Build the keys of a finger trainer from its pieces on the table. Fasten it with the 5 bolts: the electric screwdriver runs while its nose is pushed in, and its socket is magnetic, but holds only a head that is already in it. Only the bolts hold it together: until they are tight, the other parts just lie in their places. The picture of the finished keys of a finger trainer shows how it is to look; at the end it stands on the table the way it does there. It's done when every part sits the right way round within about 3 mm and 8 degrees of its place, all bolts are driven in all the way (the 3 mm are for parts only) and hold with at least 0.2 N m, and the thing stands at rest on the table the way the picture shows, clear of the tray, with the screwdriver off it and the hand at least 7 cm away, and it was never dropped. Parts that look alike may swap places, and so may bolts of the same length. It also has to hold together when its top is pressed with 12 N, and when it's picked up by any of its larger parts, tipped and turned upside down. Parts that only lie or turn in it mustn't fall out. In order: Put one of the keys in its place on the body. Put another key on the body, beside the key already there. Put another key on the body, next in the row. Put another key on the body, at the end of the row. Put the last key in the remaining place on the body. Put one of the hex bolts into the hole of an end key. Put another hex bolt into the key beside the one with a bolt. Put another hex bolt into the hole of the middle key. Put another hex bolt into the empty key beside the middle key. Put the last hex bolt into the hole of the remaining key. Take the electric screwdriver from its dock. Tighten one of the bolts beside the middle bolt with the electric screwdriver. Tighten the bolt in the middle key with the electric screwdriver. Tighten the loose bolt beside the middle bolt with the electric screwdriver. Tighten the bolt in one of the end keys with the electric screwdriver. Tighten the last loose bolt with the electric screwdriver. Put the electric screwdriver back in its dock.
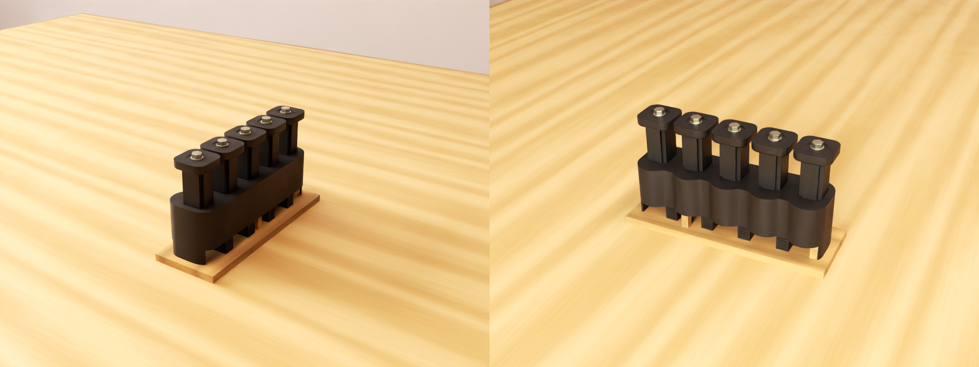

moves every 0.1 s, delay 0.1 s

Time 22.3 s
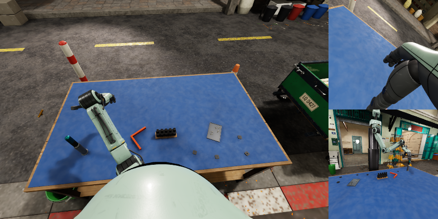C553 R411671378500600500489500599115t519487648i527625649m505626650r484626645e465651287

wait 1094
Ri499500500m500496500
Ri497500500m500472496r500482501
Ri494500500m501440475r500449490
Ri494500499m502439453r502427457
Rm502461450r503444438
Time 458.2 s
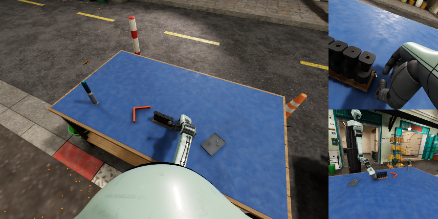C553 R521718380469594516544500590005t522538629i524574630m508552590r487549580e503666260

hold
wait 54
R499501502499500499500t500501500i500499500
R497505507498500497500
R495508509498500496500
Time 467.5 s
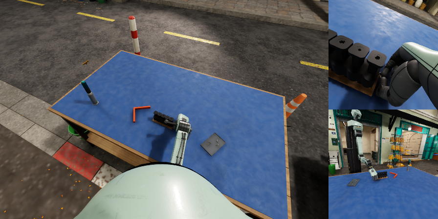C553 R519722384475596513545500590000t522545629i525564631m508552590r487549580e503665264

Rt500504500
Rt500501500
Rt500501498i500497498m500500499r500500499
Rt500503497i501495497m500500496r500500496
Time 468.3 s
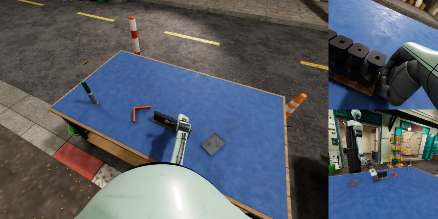C553 R519722384475596513545500590000t522547628i525563631m508552585r487549575e503665264

Rm500500496r500500497
Rm500500496r500501497
Rm500500496r500501497
R500499499m500500497r500501497
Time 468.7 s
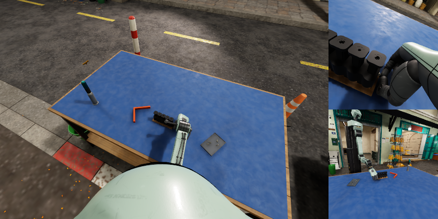C553 R519722384475596513545500590000t522547628i525563631m508552580r487549571e503665264

R501498499m500501497r500501497
R503498499
R505498498m500502499r500502498
R507498496
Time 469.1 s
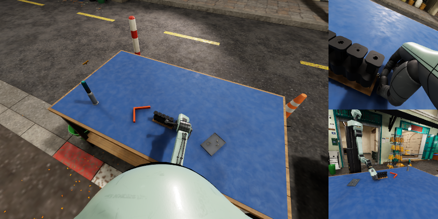C553 R520722383475596513545500590000t522547628i525562630m508553576r487551568e503665264

R507498496
hold
hold
hold
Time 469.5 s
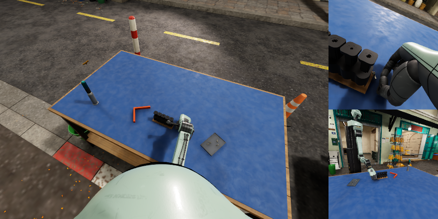C553 R522721382475596513545500590000t522547628i525562630m508554576r487552567e503665263

R500500500
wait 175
R500500500500500501500r500500501
R498499501503502507500t500501499i500501499m500499503r500498504
R496498502507504513500t500496500i499507500m500500507r500496508
R496500501508504515500t500493501i499511500m500497510r500499508
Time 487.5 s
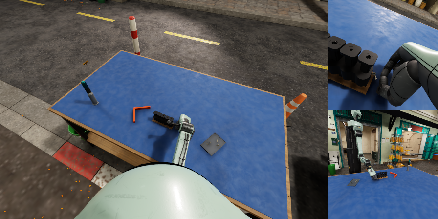C553 R522721383471594515546500589000t522547628i525562630m508554577r487552568e503665263

R497501501507504513500t500493501m500499506r500499507
R499501500504502508500m499501504r500499506
R499501500m499500504
R498502501
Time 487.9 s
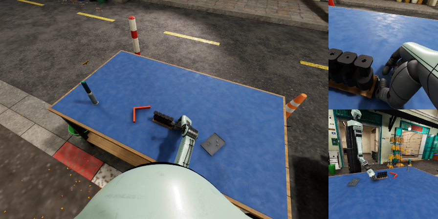C553 R520720384455586525550501587003t522540629i524573630m508553586r487549578e504665261

R496503501m500500502
R496502501m500500501
R496502501
hold
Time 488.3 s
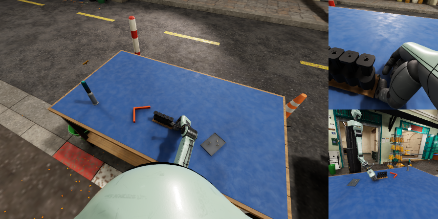C553 R518721384455586525550501587004t522539629i524573630m508553589r487548580e504665261

R500501500
R500501500
hold
R500500500
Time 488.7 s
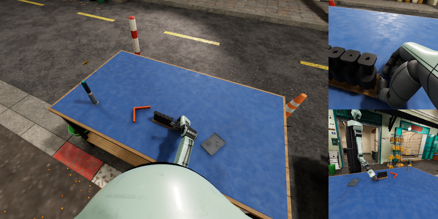C553 R518722384455586525550501587004t522539629i524573630m508552590r487548580e504665261

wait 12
Rt500502500i500498500
Rt500505500i500495500
hold
Rt500504500i500495500
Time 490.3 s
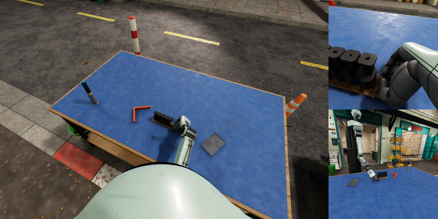C553 R518722384455586525550501587000t522542629i524570631m508552590r487548580e504665261

Rt500503500i501495500
Rt500503500i501495500
Rt500504500i501495500
Rt500504500i500497500
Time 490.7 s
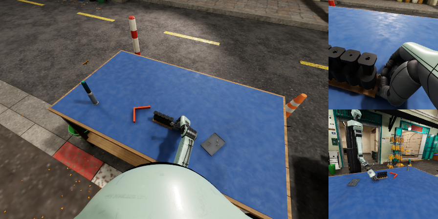C553 R518722384455586525550501587000t522546629i525564631m508552589r487548580e504665261

Rt500500499i500499499
Rt500502498i500497498m500500499r500501498
Rt501504497i501495497m500500496r500500496
Rt501505497i501494497
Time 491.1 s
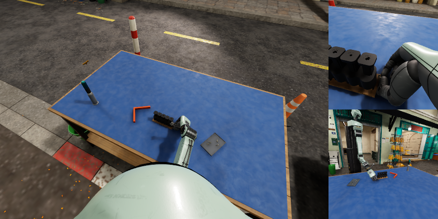C553 R518722384455586525550501587000t522547628i525563631m508552588r487549578e504665261

Rm500500496r500500496
Rm500500496r500500497
Rr500500497
Rm500500496r500500497
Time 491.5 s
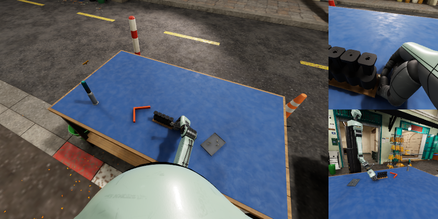C553 R518722384455586525550501587000t522547628i525563631m508552583r487548574e504665261

Rm500500496r500501497
Rr500501497
R500499500m500500497r500501497
R501498499m500501497r500501497
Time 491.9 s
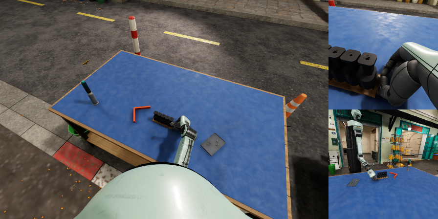C553 R518722384455586525550501587000t522547628i525563631m508552579r487549570e504665261

R503497498r500501498
R505497498m500501498r500502499
R507498496
R507499496r500501499
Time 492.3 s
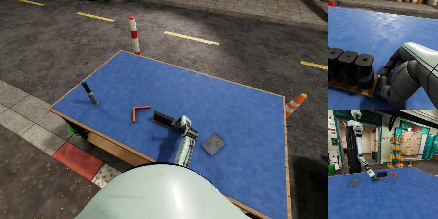C553 R520721383455586525550501587000t522547628i525563631m508554576r487551568e504665260

hold
R501500500
R500500500
hold
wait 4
